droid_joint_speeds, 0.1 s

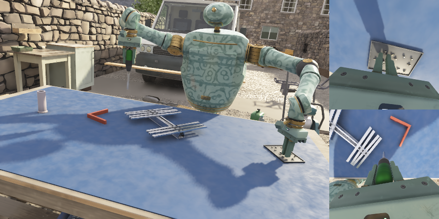R joints 137 62 -113 101 -113 118 -22, 481 -361 295, 0 0 -100, 31 -95 0, 34. L joints 96 51 -111 67 -105 78 -66, 567 427 23, 0 0 -100, -86 -52 0, 10. Torso joints 258. Base. Camera 1591 231 457, -90 -31 -31, -35 93 9

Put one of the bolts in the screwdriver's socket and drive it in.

[0.00, 0.00, 0.00, 0.00, 0.00, 0.00, 0.00, 0.78, -0.07, -0.02, 0.01, -0.04, 0.01, -0.06, 0.01, 0.91, 0.000, 0.000, 0.000, 0.00]
